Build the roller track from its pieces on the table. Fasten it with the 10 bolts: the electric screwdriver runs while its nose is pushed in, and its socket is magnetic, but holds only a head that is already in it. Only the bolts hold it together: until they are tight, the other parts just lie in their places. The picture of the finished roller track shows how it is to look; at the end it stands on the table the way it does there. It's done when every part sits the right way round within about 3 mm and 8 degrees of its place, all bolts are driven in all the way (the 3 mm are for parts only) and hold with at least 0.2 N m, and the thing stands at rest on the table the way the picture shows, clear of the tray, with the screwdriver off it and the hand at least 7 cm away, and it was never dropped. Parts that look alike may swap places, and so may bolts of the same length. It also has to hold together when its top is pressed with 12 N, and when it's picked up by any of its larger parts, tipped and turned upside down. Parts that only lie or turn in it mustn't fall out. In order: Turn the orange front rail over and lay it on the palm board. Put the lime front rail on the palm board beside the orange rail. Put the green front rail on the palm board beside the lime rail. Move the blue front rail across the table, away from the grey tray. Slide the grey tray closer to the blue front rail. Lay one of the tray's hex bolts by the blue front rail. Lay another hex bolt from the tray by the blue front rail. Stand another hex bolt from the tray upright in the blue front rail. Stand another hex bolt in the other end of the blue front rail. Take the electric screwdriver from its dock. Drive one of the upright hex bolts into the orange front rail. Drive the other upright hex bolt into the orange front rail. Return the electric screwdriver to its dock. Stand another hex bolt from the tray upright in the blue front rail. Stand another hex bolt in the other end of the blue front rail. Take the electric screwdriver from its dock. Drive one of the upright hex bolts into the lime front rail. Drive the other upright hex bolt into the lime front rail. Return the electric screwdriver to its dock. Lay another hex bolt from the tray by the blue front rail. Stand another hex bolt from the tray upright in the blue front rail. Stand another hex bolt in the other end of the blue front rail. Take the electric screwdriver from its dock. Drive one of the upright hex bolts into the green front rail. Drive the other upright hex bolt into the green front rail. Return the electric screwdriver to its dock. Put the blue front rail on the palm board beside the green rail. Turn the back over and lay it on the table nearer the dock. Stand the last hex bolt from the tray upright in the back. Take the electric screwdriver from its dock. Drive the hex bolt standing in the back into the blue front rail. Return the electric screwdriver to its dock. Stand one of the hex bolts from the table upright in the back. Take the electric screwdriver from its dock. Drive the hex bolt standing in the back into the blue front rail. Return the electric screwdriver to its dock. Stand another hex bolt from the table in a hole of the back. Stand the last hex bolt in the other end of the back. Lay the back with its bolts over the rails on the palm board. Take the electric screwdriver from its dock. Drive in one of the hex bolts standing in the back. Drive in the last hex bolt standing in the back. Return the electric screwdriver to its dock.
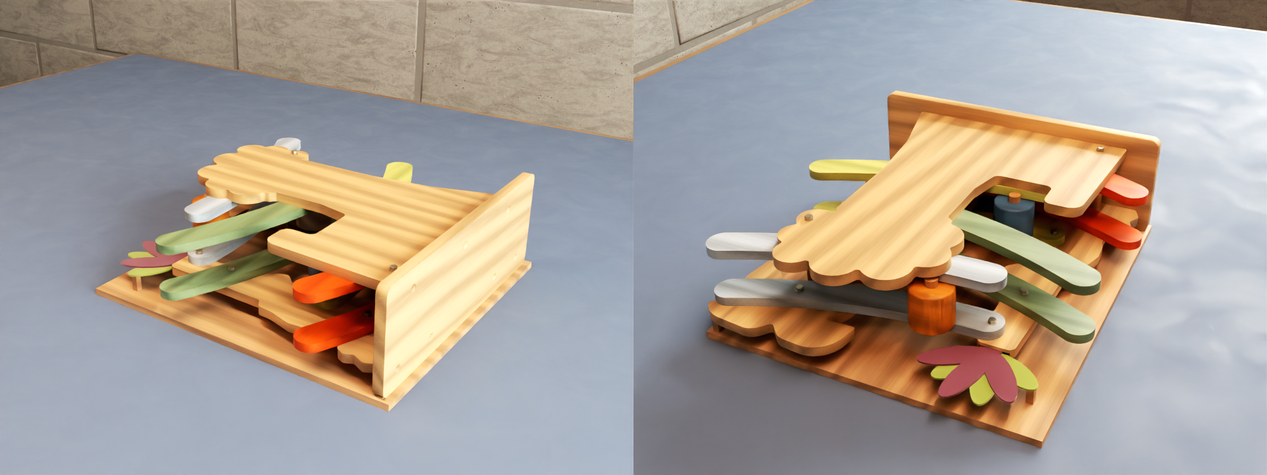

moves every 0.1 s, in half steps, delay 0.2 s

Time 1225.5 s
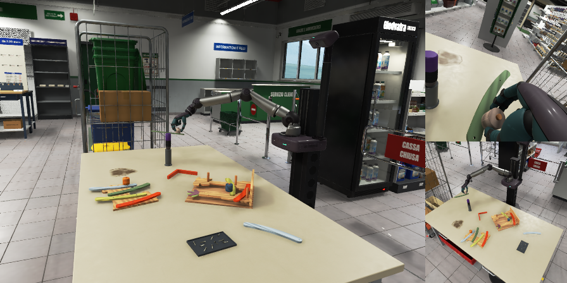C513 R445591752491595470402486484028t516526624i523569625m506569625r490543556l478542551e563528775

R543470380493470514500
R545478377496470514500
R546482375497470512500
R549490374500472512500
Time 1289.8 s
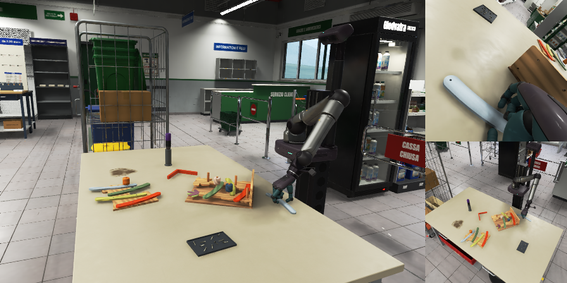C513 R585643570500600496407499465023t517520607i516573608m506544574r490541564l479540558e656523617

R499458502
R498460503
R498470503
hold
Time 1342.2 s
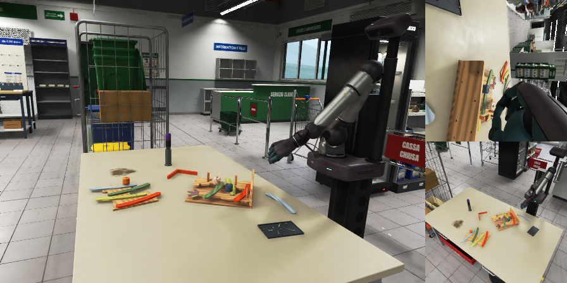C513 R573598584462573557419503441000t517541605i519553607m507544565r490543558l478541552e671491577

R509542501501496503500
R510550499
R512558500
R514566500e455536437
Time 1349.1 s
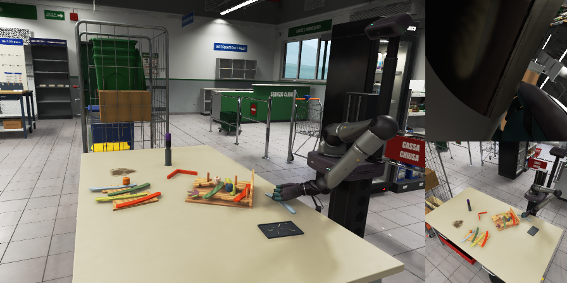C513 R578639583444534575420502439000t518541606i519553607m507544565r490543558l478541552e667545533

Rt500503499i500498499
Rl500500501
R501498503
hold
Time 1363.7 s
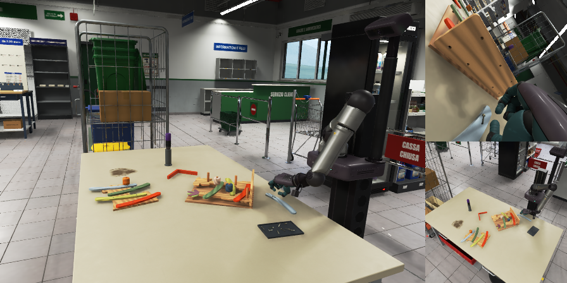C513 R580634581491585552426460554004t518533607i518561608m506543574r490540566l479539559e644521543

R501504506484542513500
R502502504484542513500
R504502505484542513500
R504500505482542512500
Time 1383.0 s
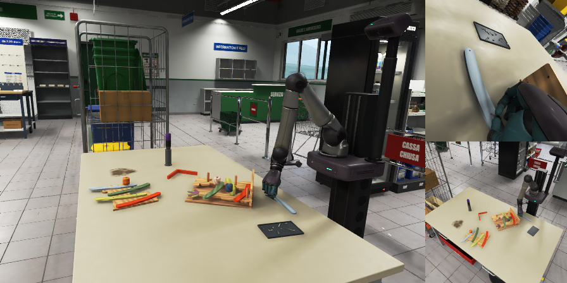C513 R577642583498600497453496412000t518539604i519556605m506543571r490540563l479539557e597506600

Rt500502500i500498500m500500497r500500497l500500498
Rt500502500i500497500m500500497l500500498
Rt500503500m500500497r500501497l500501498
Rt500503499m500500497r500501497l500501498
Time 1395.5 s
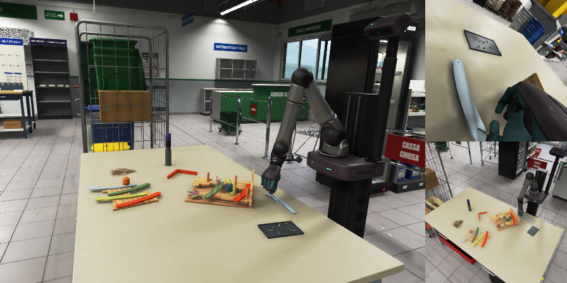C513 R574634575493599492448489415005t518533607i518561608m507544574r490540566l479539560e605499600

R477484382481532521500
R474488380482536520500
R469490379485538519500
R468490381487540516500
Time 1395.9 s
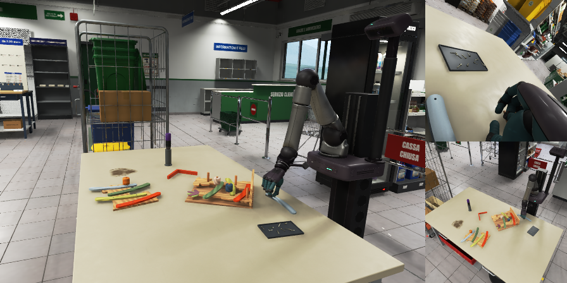C513 R569631555479596483435474428005t518533607i518561608m507544574r490540566l479539560e608502587

R469490379490542512500
R472492383491544506500
R476494391493546503500
R483500402498544496500
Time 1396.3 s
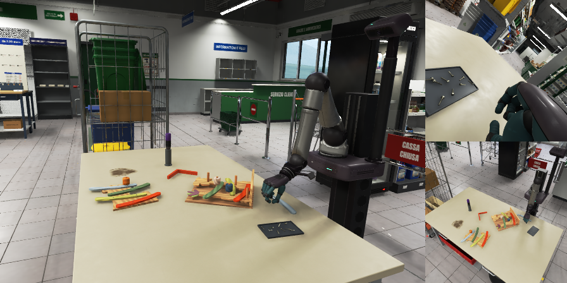C513 R563629534468593484422465448005t518533607i518561608m507544574r490540566l479539560e615505571

R489504411499542490500
R497512421502538482500
R505518431503534478500
R513526439506528473500
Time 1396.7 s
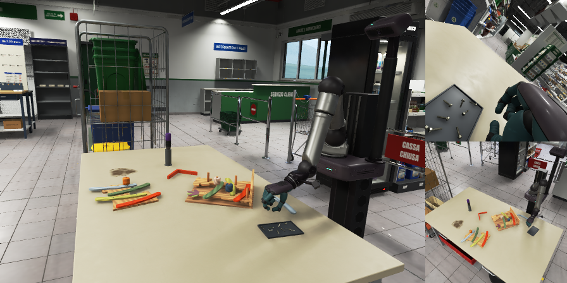C513 R560630518470595491410469469005t518533607i518561608m507544574r490540566l479539560e625510559

R520530444505522470500
R522532452505514470500
R520532463504510472500
R511526476505506477500
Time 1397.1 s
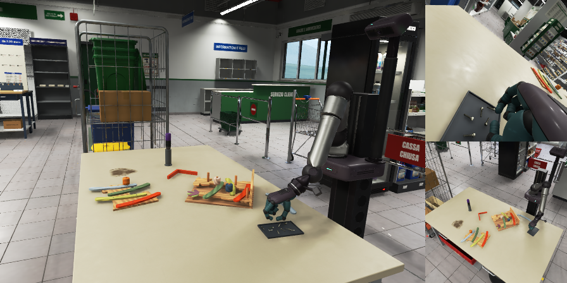C513 R563636508485599497403485482005t518533607i518561608m507544574r490540566l479539560e628514554

R507516486503504485500
R502508494
R501502498499500497500
hold
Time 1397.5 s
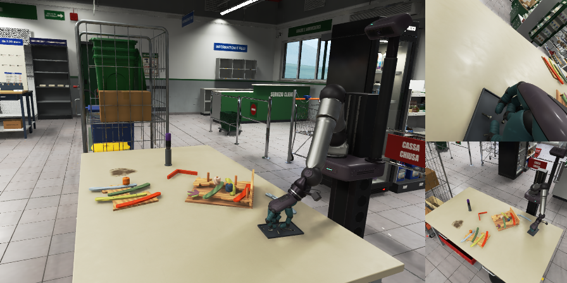C513 R565640504496600499401496484005t518533607i518561608m507544574r490540566l479539560e622517554

hold
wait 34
R501500498500498500500
R501506496e503508492
R503512492500496500500
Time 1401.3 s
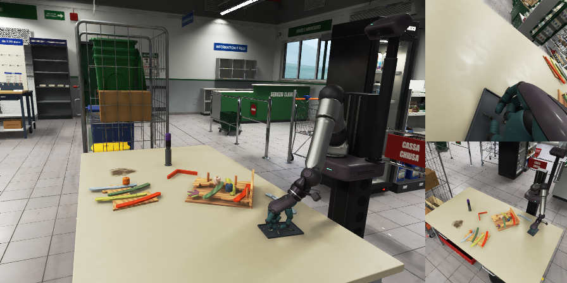C513 R565640504496600499401496484005t518533607i518561608m507544574r490540566l479539560e622517555

R503516492500496500500
R503516495
R501514498
R499510502
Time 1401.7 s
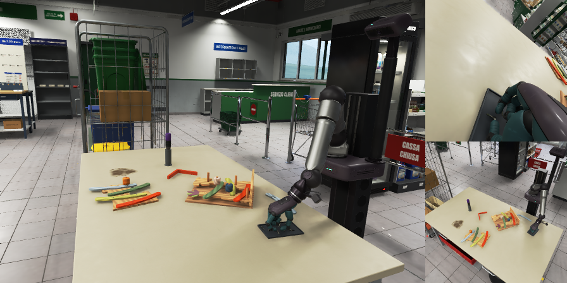C513 R565642503496600499402496482005t518533607i518561608m507544574r490540566l479539560e622519553

R499506502
R499506502
Ri500501500
hold
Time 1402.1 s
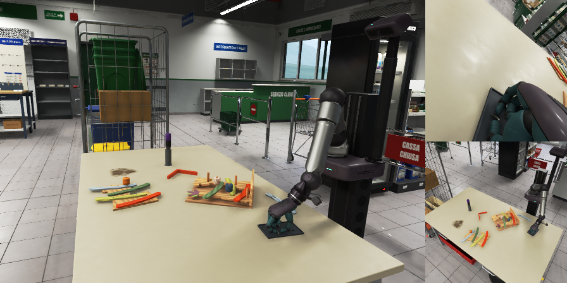C513 R565643502496600499402496482004t517533606i518560608m507544574r490540566l479539560e622520552

Ri499500500
Rt500502499i500497499m500500499r500500499l500500499
Rt501505499i501495499m500500497r500500497l501500497
Rt501506498i501494498
Rm500500497r500500497l501501497
Rt500503499i500497499m500500497r500500497l501500497
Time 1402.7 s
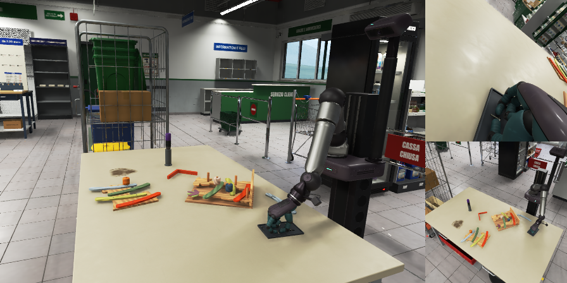C513 R565644502496600499402496482000t518537604i519556606m507544572r490540564l479539557e622520552

Rt500502500m500500497
Ri500498500m500500497r500500497l500500498
Rt500502500m500500497r500501497l500500498
Ri500497500m500500497
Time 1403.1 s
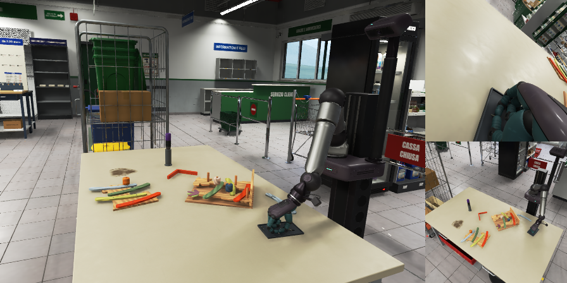C513 R565644502496600499402496482000t518540604i519554605m507544569r490540561l480539555e622520552

R502498504t500503500m500500497r500501498l500501498
R501494503i500496499m500500497r500501498
R501490503t500503499i501496499
R501486503m500501498r500501499l500501499
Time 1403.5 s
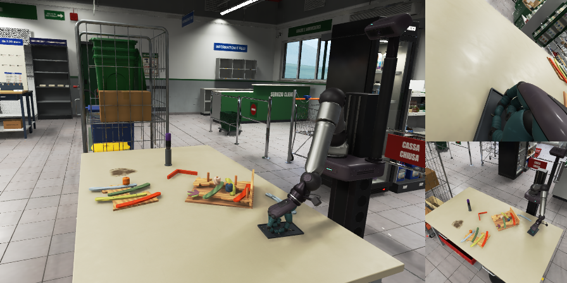C513 R565643502496600499402496482000t518541604i519554606m507544565r490541558l479540552e622520552

R501480503t500504498i501495498r500501499
R501476503l500501499
R501478503r500501499
R501482503l500501500
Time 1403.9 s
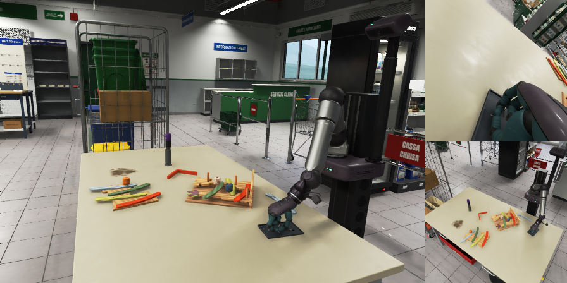C513 R565641502496600499402496482000t518540605i519553607m507545563r490542557l478541551e621519553

R501488503
R499490502
hold
hold
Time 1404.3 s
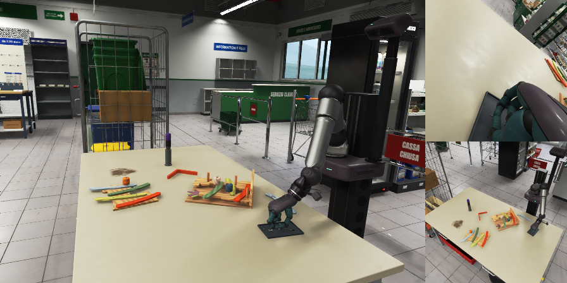C513 R565639502496600499402496482000t518540605i519553607m507545563r490543556l478542551e621517555

R502498501
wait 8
R501498503t501504498
R502494508502500501500t501503499i501496498
R503488514505500503500t500503499
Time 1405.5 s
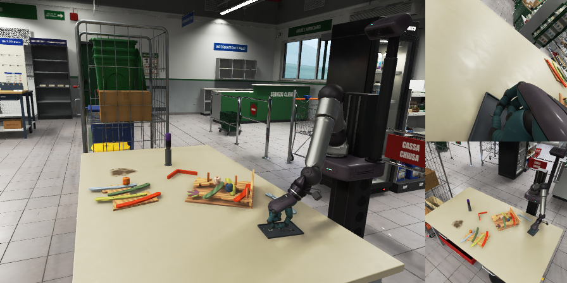C513 R565638502496600499402496482000t518540605i519553607m507545563r490543556l478542551e621516555

R507478526510500507500i500497498
R512470537513498509500
R518468550518496512500t500502499m500500501r499500500
R521470559520494513500r499500501l501499501e539472506
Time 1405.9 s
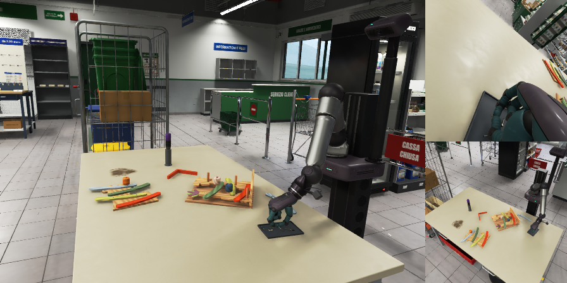C513 R565636505494600503402495482000t518540605i519553607m507545563r490543556l478542551e623514556

R521478566522494514500
R522482569522492514500m500500501r500500501
R520484571520492513500
R522486572521492512500l500500501
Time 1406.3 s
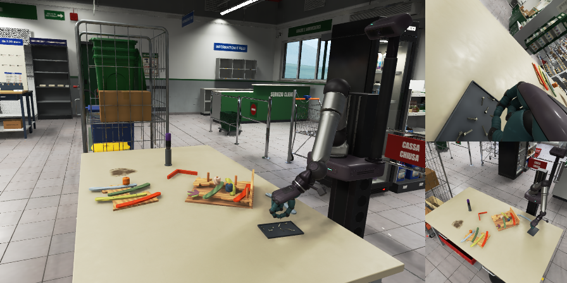C513 R568632515486598514403490477000t518540605i519553607m507545563r489542557l478541552e630509558

R523488575519492510500i500498498m500500501
R524492576521492509500
R519494580521490509500
R517494580519490508500
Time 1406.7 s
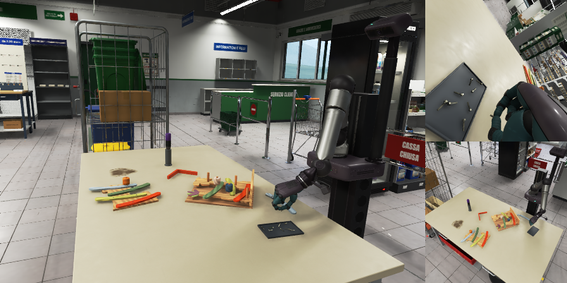C513 R572629528479594525405486471000t518540605i519553607m507545564r490542557l478541552e634505560

R515492582519490508500
R514490581519490508500
R515490579520490506500
R510492579518488505500
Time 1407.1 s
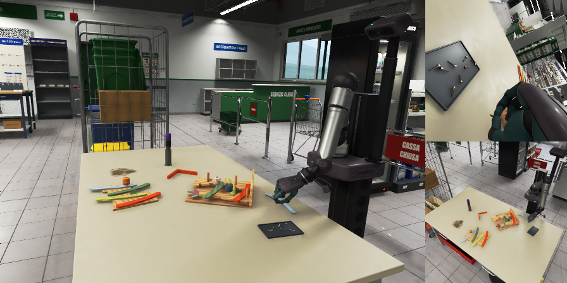C513 R574628542473590534408486464000t518540605i519553607m507545565r490542557l478541552e637503562

R509492578518488505500
R509494578518488505500
R509496573517490504500
R507498569518490502500e505498503
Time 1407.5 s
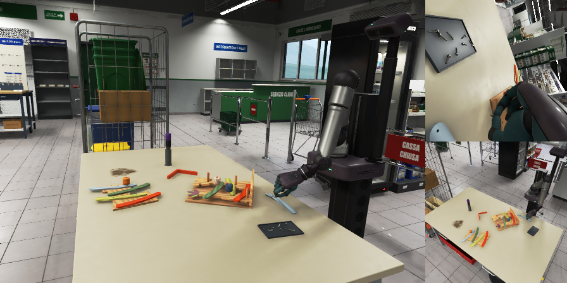C513 R576627555467584542411487456000t518540605i519553607m507545565r490542557l478541552e638500564

R505500568516490501500
R505504565516490501500
R505506565516490501500
R505512561517490499500
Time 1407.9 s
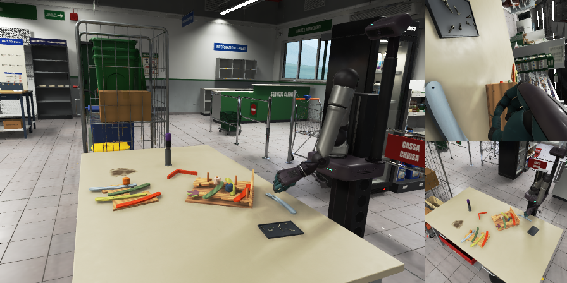C513 R577626567463579548414491449000t518540605i519553607m507545565r490542557l478541552e638500565

R504518555516490498500
R502526552514490497500
R501534546513492499500
R501540539511492498500
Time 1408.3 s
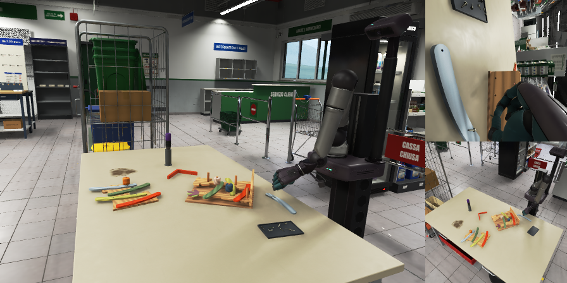C513 R578628577460575553418497443000t518540605i519553607m507545565r490542557l478541552e635503562

R500540529
R500534522
R501524510
R501514506
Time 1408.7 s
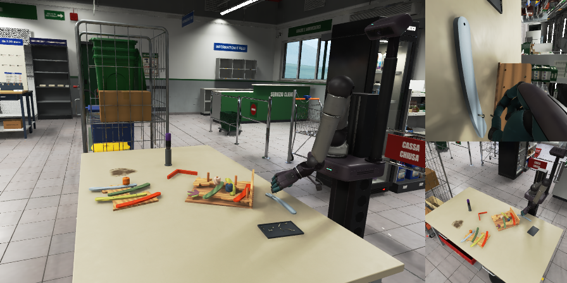C513 R578635584459572556420501440000t518540605i519553607m507545565r490542557l478541552e629510557

R502506501
hold
hold
hold
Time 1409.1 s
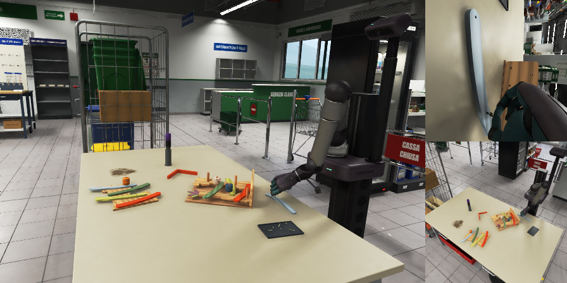C513 R578637584459572556420501440000t518540605i519553607m507545565r490542557l478541552e628512555

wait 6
Ri501497498
R502500501503498502500
R503500499507498504500
R504500498513500509500
R504500498517500514500
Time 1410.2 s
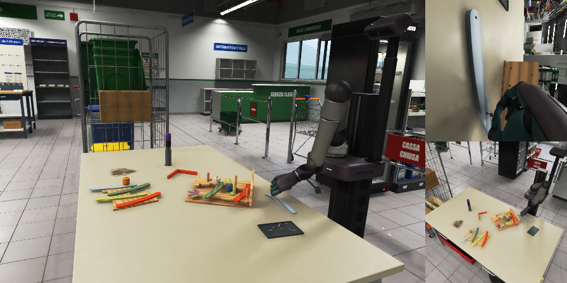C513 R578637584458571557420501440000t518540605i519553607m507545565r490542557l478541552e628513554

R505502496521500516500
R505502496521500516500
R505502496521500516500t501502500
R506502499521498516500
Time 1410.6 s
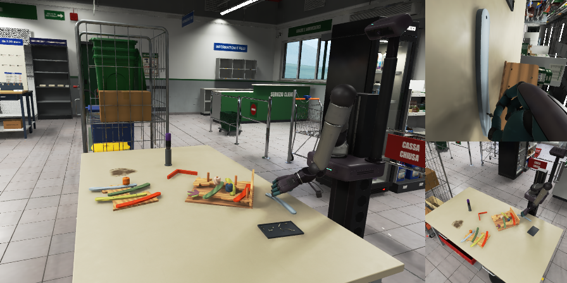C513 R578637584453562563420502440000t518540605i520553607m507545565r490542557l478541552e634519548

R504502498517498514500
R504502498515500510500
R501500498508500505500t500502499
Ri500497499
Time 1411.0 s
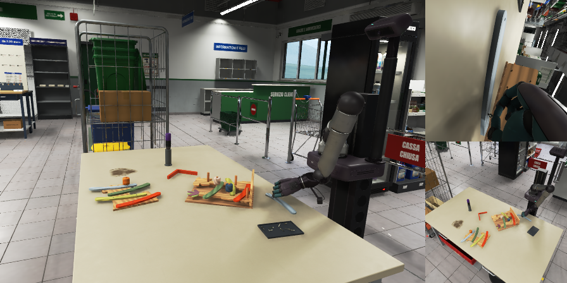C513 R578637583448550569421502439000t519540606i520553607m507545565r490542557l478541552e638525543

Rt499502499i500499501
hold
Ri500499500
Rt500503499i500498499
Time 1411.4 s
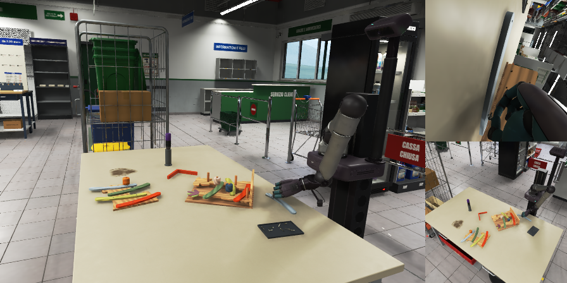C513 R578637583447547571421502439000t518541606i520552607m507545565r490542557l478541552e639525542

hold
hold
hold
hold
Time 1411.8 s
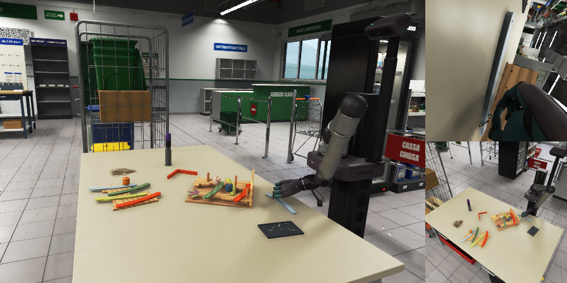C513 R578637583447547571421502439000t518541606i519552607m507545565r490542557l478541552e639525542

hold
hold
hold
hold
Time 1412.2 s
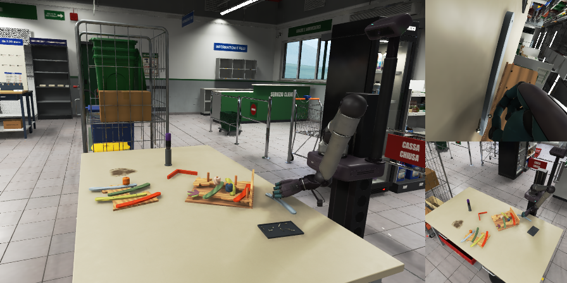C513 R578637583447547571421502439000t518541606i519552607m507545565r490542557l478541552e639525542

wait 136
R499498502498500499500t501504497i501496498
R494496498497498498500t501505497i501495498m500500499l500500499
R484492495493496493500t500504498i500496499r500500499
R473486490487492487500t500505497i500496498m500500498l500501499
R462482485482488481500m499500500
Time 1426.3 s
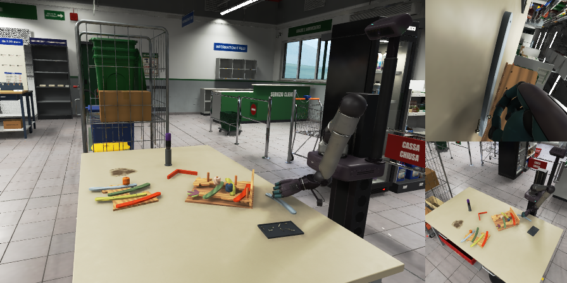C513 R577637582447549570421503438000t518541606i519551607m507545564r490542557l478541552e638524543

R455482480475486476500t500502498i500500499m500499503r500500502l501499502
R453484481472484474500t500497500i499505501m500499504r500499504l501497504
R458486484468486472500t500495501i499506501m500499506r500498508l501498507
R465488491468486472500t500494501i499506501r500499504
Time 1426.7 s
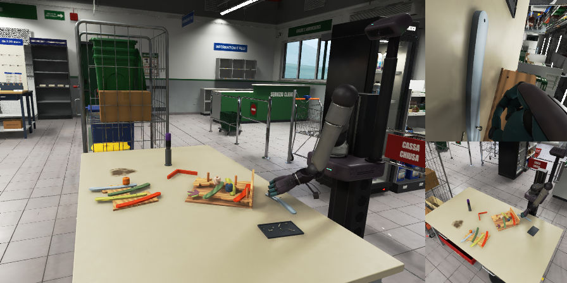C513 R570635578450564558426504432000t518541606i519553607m507544566r490542559l478540553e630513553

R474490500468486472500l500500504
R482492505467486471500t500497500i500503500m500500502r500500502
R491494511468486469500m500500502
R502496516468488469500t500498500i500502500m500500502
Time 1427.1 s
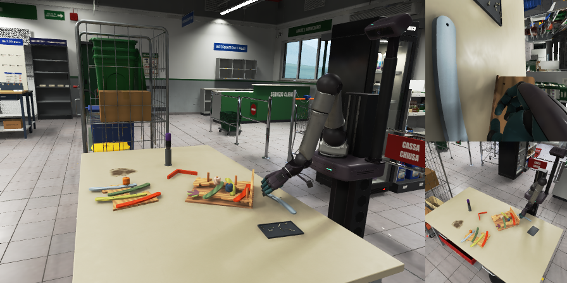C513 R565634577458581541433503426001t518535607i518559608m506543570r490541563l478539559e619504570

R512500522470488469500m500500502r500500501
R518502527469486467500m500500502
R522504531469486467500t500499500m500500502
R524504533471486467500
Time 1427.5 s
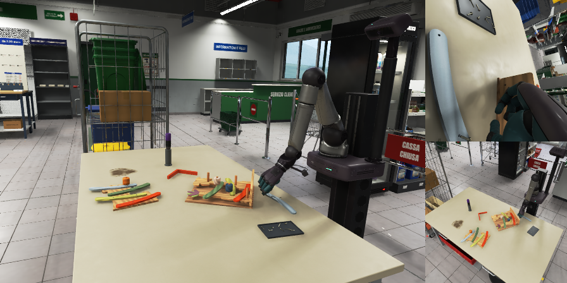C513 R567635579472593523439501421004t518533606i518561608m506543573r490541566l478539559e610499591

R526506529473486468500
R524508525477486470500
R522510521479486474500
R517510514484488480500
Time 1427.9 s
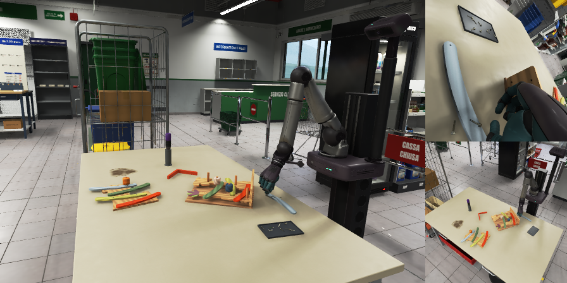C513 R571636583488599506445499416004t518533606i518561608m506543574r490541566l478539559e603499614

R512510508488492485500
R508508503
R506504502
hold
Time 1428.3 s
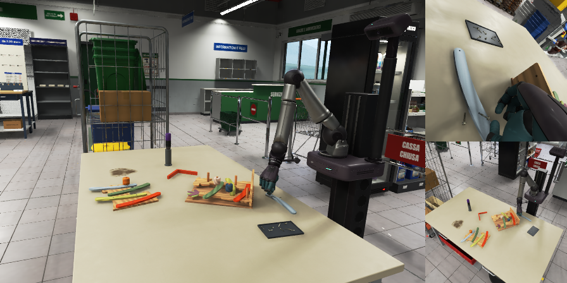C513 R574638585498600498450497414004t518533606i518561608m506543574r490541566l478539559e600502625

hold
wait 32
R502500501500498500500
R504504501500494500500
R507508497500490500500
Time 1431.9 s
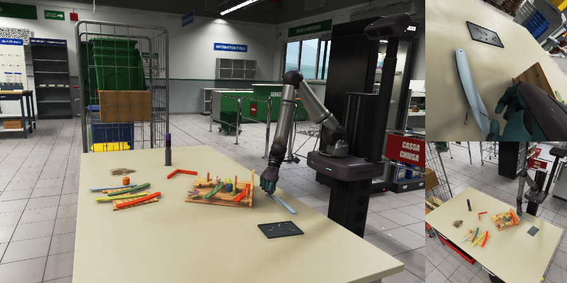C513 R574638585498600498450497413004t518533606i518561608m506543574r490541566l478539559e600502625

R511514495498488499500
R509518494498488499500
R505518496500490500500
R502516497
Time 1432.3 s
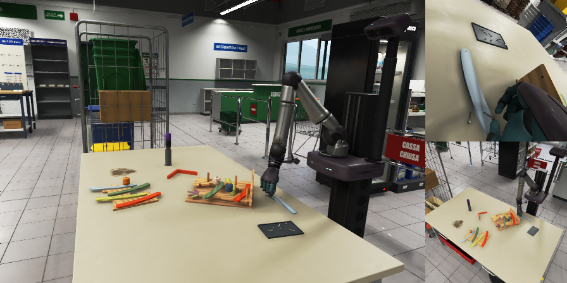C513 R575640584499600497456497410004t518533606i518561608m506543574r490541566l478539559e598504626

R504510498
hold
hold
hold
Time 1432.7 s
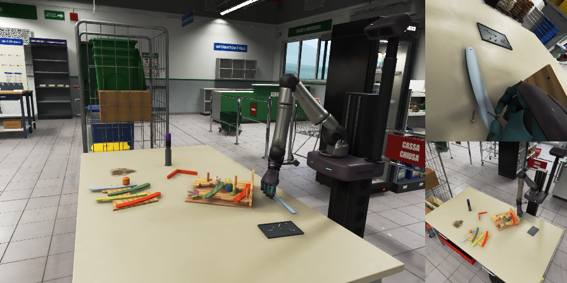C513 R576642584499600498458497409004t517533605i518561608m506543574r490541566l478539559e596505626

Ri500499499
Rt501502500i500497498m500500499l501500499
Rt501505499i501494497m500500497r500500497l501500497
Rt501506498i501493497
Rt501504499m500500497r500500497
Rm500500497r500500497l501500498
Rt500501500m500500497l501500498
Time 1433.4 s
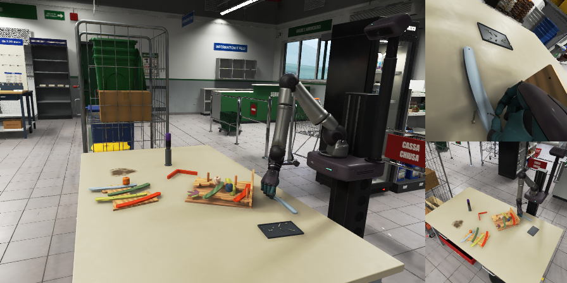C513 R576643583499600498458497409000t518539603i519556606m507543571r490540563l479539557e595506626

Rt500500501i500499500m500500497r500500497l500500498
Rt500501501i500498500m500500497r500501497l500500498
Rt500501500m500500497l500500498
Rt500503500i501496499m500500497r500501497l500501498
